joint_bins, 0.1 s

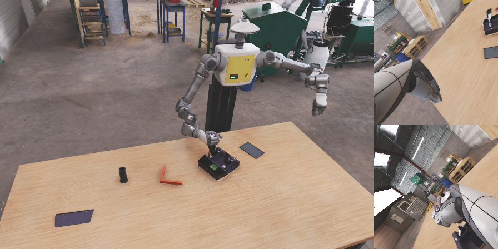R joints 8 32 13 100 102 -49 28, 636 -327 973, 19 98 0, 98 -19 3, 0, tips 22 62 116, 21 39 76, 6 38 75, -10 34 69. L joints 35 74 -29 122 66 -66 28, 608 336 1019, 0 0 -100, -91 42 0, 0, tips 19 -46 122, 20 -56 123, 7 -48 70, -11 -45 63. Torso joints 732. Base. Camera 1684 -879 1892, -78 24 -58, 27 96 4

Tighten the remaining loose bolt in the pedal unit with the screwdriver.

128 128 128 127 128 128 127 0 128 128 128 128 128 128 128 128 128 128 128 128 128 128 128 128 128 128 128 1 128 128 128 128 128 128 128 128 128 128 128 128 128 128 128 128
